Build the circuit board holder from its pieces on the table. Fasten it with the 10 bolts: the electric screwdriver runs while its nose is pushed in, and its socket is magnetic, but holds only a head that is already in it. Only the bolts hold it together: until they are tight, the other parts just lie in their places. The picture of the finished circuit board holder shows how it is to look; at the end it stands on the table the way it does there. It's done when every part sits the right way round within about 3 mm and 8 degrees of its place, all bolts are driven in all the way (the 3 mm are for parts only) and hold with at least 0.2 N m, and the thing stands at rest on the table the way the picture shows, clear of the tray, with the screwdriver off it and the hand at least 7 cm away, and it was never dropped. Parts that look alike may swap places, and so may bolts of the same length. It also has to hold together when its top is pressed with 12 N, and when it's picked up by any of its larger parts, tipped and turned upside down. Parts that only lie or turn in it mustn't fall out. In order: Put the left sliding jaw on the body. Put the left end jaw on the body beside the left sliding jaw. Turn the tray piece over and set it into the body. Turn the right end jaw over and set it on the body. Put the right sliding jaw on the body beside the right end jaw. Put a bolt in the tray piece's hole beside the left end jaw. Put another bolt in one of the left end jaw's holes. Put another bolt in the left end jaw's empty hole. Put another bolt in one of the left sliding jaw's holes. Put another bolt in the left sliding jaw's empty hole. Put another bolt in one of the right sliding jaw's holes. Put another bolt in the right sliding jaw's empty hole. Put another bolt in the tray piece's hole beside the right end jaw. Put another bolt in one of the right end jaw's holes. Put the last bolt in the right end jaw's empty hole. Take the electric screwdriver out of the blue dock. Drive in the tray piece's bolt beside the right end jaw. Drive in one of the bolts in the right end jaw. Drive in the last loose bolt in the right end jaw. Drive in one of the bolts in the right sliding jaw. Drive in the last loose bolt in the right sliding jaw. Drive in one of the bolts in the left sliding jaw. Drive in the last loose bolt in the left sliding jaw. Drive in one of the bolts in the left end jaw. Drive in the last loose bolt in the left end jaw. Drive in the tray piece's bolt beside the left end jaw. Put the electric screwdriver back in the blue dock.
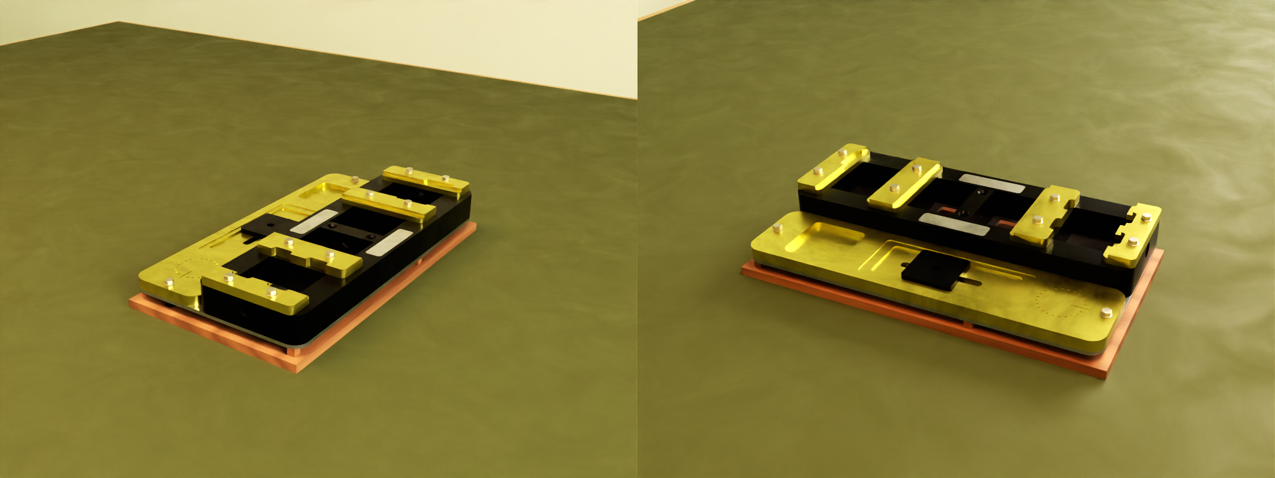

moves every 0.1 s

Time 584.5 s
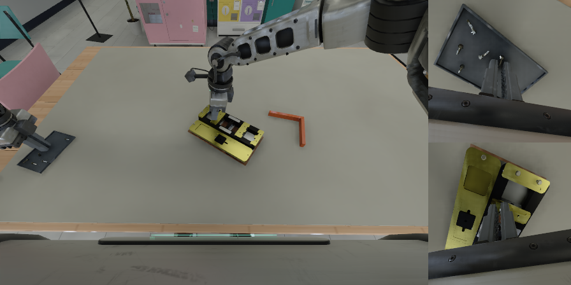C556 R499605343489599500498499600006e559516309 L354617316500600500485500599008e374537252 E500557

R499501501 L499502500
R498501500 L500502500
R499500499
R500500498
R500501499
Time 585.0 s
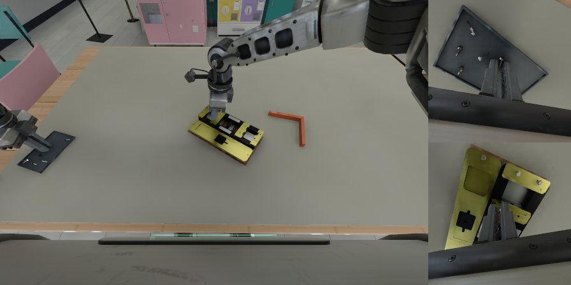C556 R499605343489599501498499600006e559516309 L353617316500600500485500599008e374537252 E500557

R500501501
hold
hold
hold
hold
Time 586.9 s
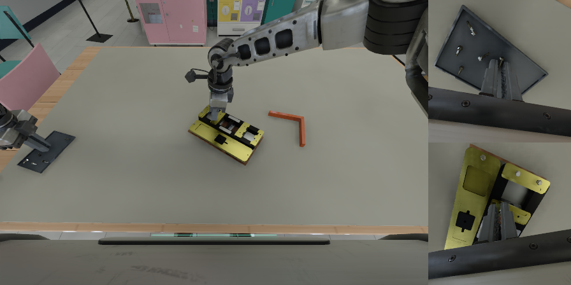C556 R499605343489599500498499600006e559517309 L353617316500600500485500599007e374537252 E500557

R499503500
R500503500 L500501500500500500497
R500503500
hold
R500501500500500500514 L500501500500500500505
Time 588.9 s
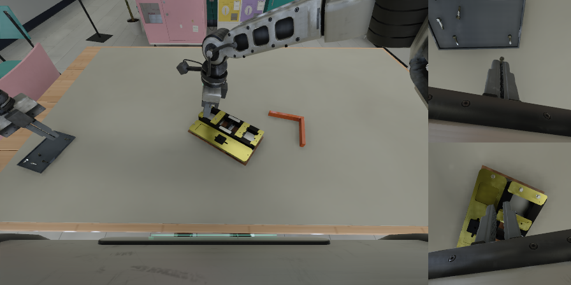C556 R491599342481598501498499600012e558515309 L373604320518598501554490583002e373534250 E500557

R467493492499500510500 L540495507510543490500
R467493493500500510500 L540495506511543490500
R467493494500500511500 L540494506513542489500
R468493494500500511500 L540494506515541489500
R469492494500500510500 L540495506516541489500
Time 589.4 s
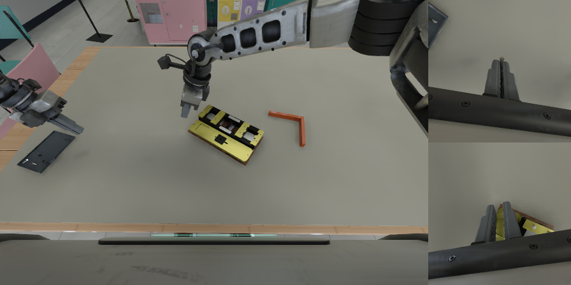C556 R475595338464593499498500600012e554518309 L392601323535594501591466524002e374536252 E500557

R469492493500500510500 L539495506518540490500e502501508
R468492493500500510500 L538494507520539490500
R468493493500500510500 L538493507521538490500
R468493494500500511500 L539494507522538489500
R468494494500500511500 L538494507524537489500
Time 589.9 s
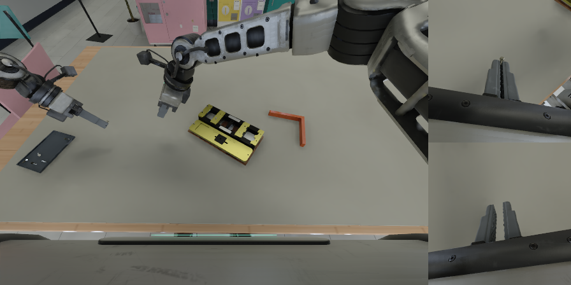C556 R456590334446584499498500600012e549521309 L415597327554584501567458439002e375537256 E500557

R468493495500500510500 L538494505525536490500
R472494495500500508500 L537495505527534490500
R477494495500500507500 L536495506527532489500
R483495497500500506500 L530495505523527491500
R488497498500500504500 L522496504518519494500
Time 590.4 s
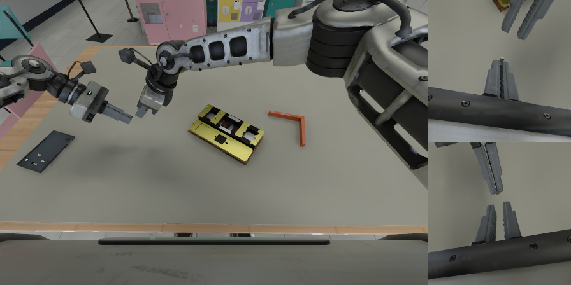C556 R442587331434575499498500600012e544526308 L434595330569573501511491401002e378542261 E500557

R493498499 L513497502510510497500
hold
hold
L500500500500500500500
hold
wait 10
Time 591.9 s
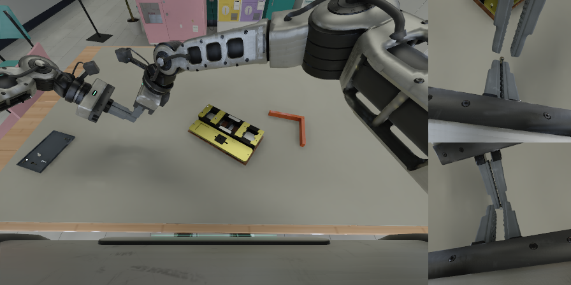C556 R440587331433574499498500600012e543526308 L437594331571571501502500400002e378543262 E500557

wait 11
R497503500
R494506501
R493508501
R494506501
R497503500
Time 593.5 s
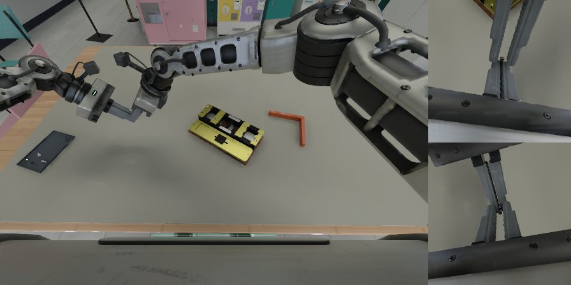C556 R438589331433574499498500600012e540529308 L437594331571571501502500400002e378543262 E500557

hold
hold
hold
R500500500500500500488
hold
hold
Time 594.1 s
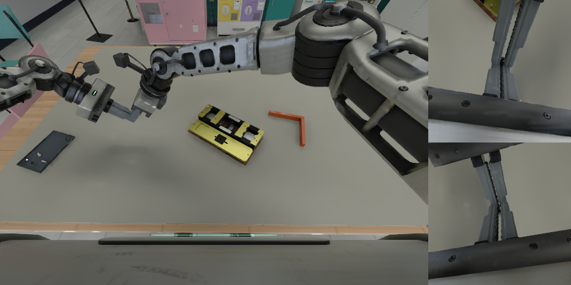C556 R438590331433574499498500600006e539529308 L437594331571571501502500400002e378543262 E500557

hold
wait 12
L500500500500500500515
L500500500500500500507
hold
hold
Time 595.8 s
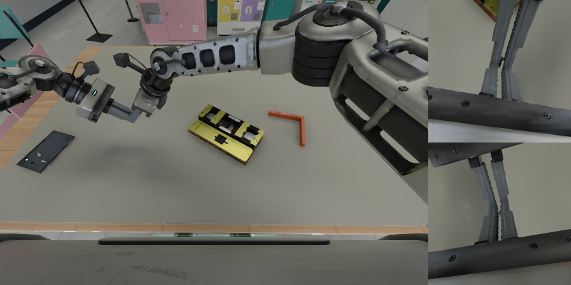C556 R438590331433574499498500600006e539529308 L437594331571571501502500400008e378543262 E500557

R503499500 L495498500
R510495501500500499500 L486493499501501501500
R519495504500500497500 L474493497503503504500
R529499507500500493500 L461500493505505509500
R536504510500500490500 L453507490506508512500
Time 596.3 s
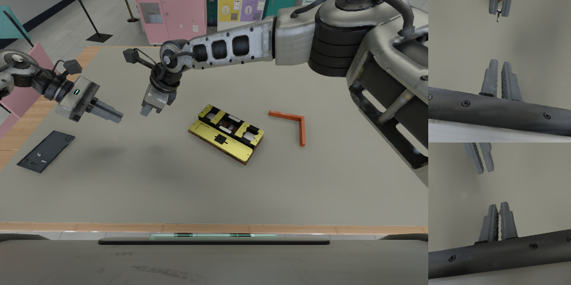C556 R447589334438579499498500600006e545525309 L424593329564577502496505400008e376541258 E500557

R540505511500500489500 L448509489507509514500
R542506511499500488500 L447510489506509514500
R543507512500500488500 L447511489506510514500
R543508513500500488500 L446512489505510515500
R544508514500500488500 L446510488505510515500
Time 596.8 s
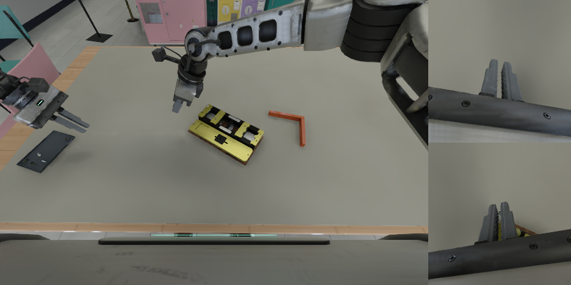C556 R470592340456590499499500600006e554520309 L396598322542591501476512404008e373537251 E500557

R544507513500500488500 L447509488504510514500
R543506512500500488500 L447509489504511514500
R543507512500500488500 L447509489503511515500
R542506512500500488500 L447508488502511515500
R540506512500500488500 L448507488502511514500
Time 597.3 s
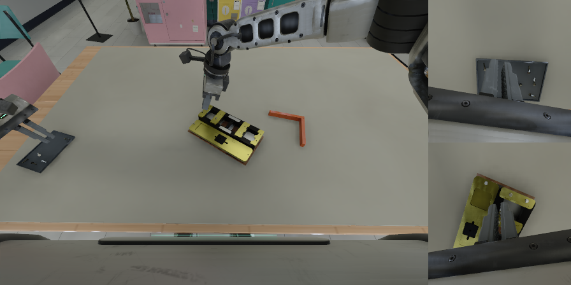C556 R493596347477597500499500600006e560516309 L367603315517599500454508412008e372534246 E500557

R535507510500500488500 L450507488502511513500
R527509508500500490500 L457507490501509512500
R516510504500500493500 L468505493500507509500
R506511501 L480503496500504506500
R502508500 L491502498
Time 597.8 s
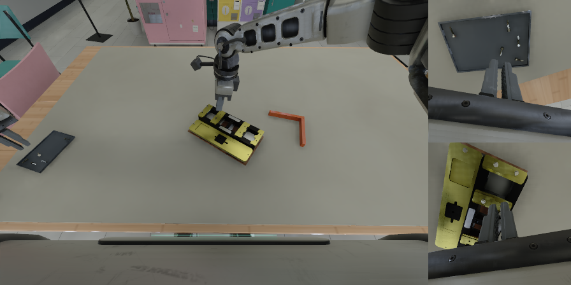C556 R503601350490599500498500600006e561517309 L350605311501600500442500418008e372534245 E500557

R500505500
L500500500
hold
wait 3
R500500500500500499500
hold
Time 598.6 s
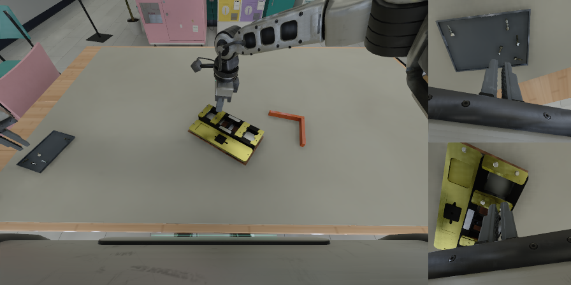C556 R503601350490599500498500600006e560518309 L349605311500600500442500418008e372534244 E500557

hold
hold
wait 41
L500501500
R501502500 L500507500500501500500
R501504500 L501514500500502501500
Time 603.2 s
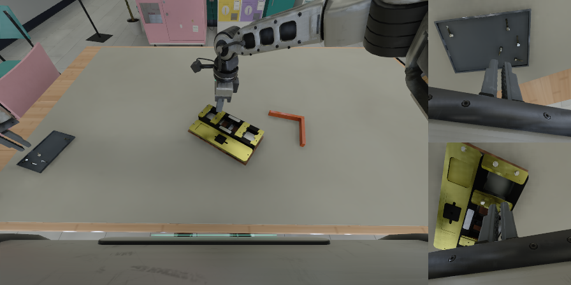C556 R503602350490600500498500600006e560518309 L349607311500600500442500419008e372534245 E500557

R501505500 L501516500
R500504500 L501515500
R499503500 L500514500e501500504
R499503500 L500512501
L500507501
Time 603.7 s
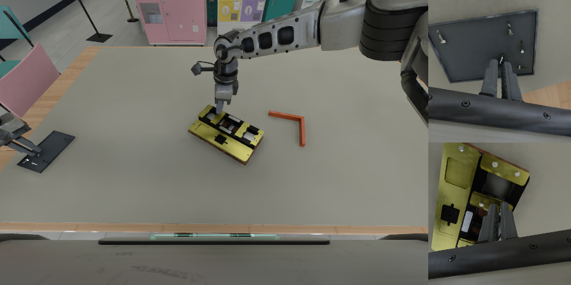C556 R503604350490600500498500600006e560519309 L350615311499600500441500419008e372536247 E500557

R501502499 L500505499
R501501500 L500503500
L500503501
L500503500
R499501500 L500503500
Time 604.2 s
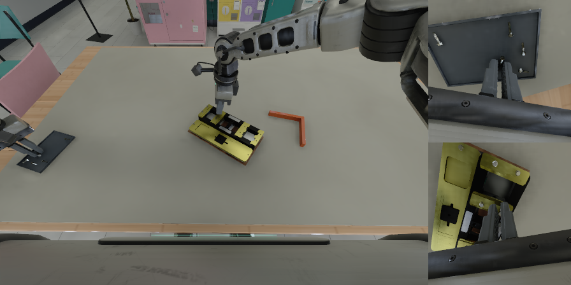C556 R503604350490600500498500600006e560519309 L350617311499600500441500419008e373537247 E500557

R499501499
R500501499
hold
R501501501
hold
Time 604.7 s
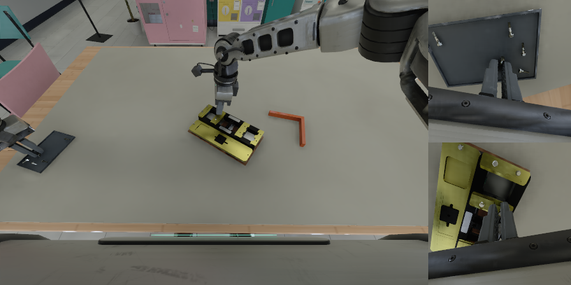C556 R503605350490600500498500600006e560520309 L350617311499600500441500419008e373537248 E500557

hold
hold
hold
hold
hold
hold
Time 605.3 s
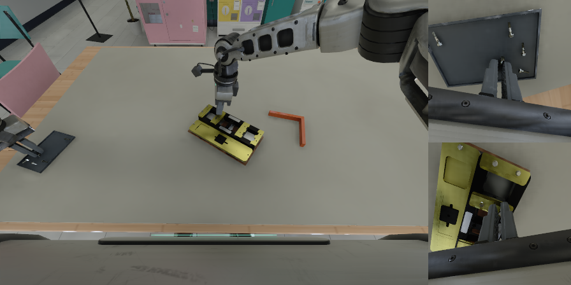C556 R503605350490600500498500600006e560520309 L350617311499600500441500419008e373537248 E500557

hold
hold
hold
hold
hold
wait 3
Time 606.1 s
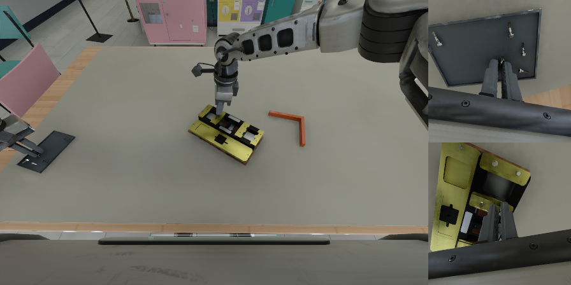C556 R503605350490600500498500600006e560520309 L350617311499600500441500419008e373537248 E500557

hold
R500500500500500500505 L500501500500501500497
R500502500
R500504500 L499501499500500500497
R500504500
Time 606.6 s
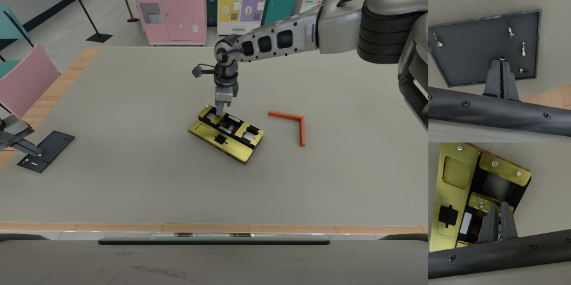C556 R503606350490600500498500600006e559520309 L350617311500600500440500420002e373537248 E500557

hold
R500501500 L500501500500500500505
R500501500500500500514
R500501500500500500506
hold
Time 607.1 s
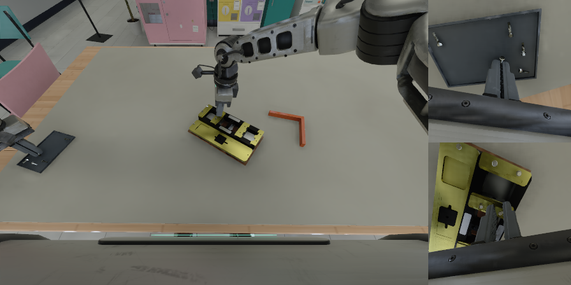C556 R503606350490600500498500600012e559521309 L350617311500600500440500420002e373537248 E500557

hold
hold
hold
L500500500
L499492500
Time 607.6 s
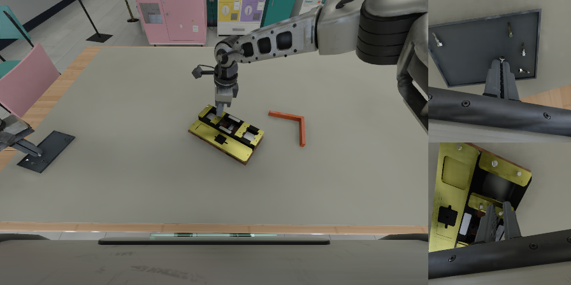C556 R503606350490600500498500600012e559521309 L350617311500600500440500420002e373537247 E500557

R500499500 L500481500
R500492500 L511473502500497497500
R499484499 L525472505500495494500
R489481497500500503500 L537479508499492490500
R476482493500500507500 L546488510499490487500
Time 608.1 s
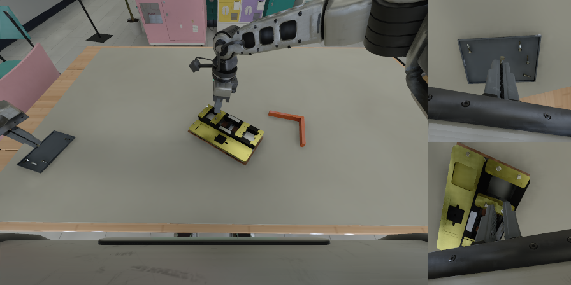C556 R500600349487599500499500600012e560518309 L361605314510599500449506414002e372533245 E500557

R466486490500500510500 L552494511498489486500
R460490487500500512500 L553494511498489487500
R457493487500500513500 L553493511497490487500
R457493488500500513500 L552493512497490486500
R457492488500500512500 L551494513496490486500
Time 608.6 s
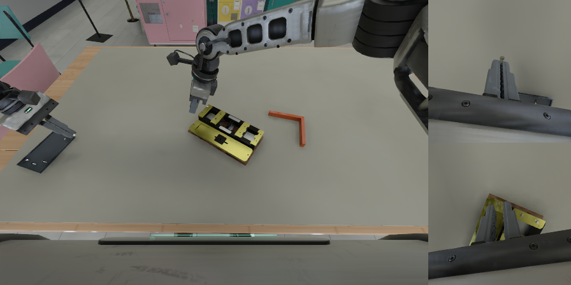C556 R479595342466594500499500600012e557518309 L389601320534594501469512406002e373535249 E500557

R457492488500500512500 L551494512496490486500
R457492488500500513500 L552493511496490486500
R458492488500500513500 L551493510495490487500
R459492487500500512500 L550493510494490487500
R459491487500500512500 L550493509494491486500e505505513
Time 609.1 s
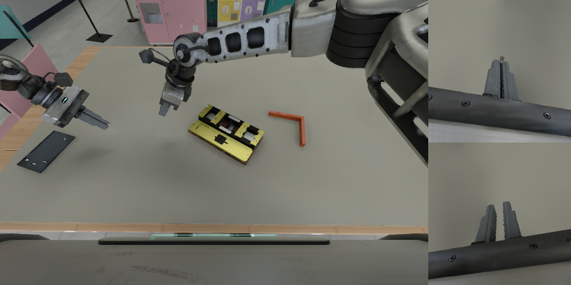C556 R456590335446584499499500600012e550522309 L417597327556583501490508401002e375540255 E500557

R462492488500500512500 L549493509494492487500
R466493490500500511500 L546492511494492488500
R473494493500500509500 L538493509495493490500
R480496495500500506500 L527495505497496493500
R489497497500500503500 L514497502499498496500
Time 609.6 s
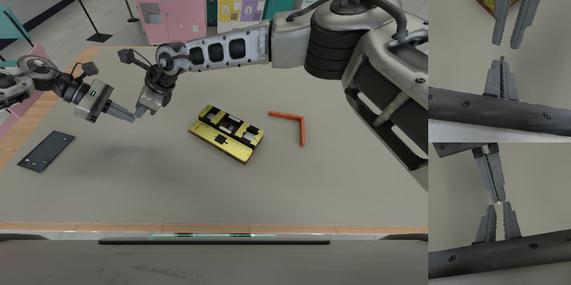C556 R441587331433574499499500600012e544526309 L437594331570571501501500400002e378543262 E500557

L505499501
hold
hold
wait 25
R497503500
R494507501
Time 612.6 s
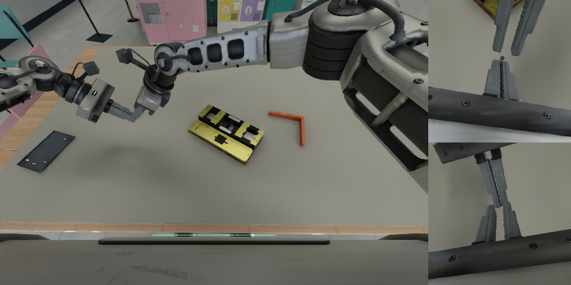C556 R440587331433574499498500600012e542527308 L437594331571571501502500400002e378543262 E500557

R493508501
R494506501
R496503500
hold
hold
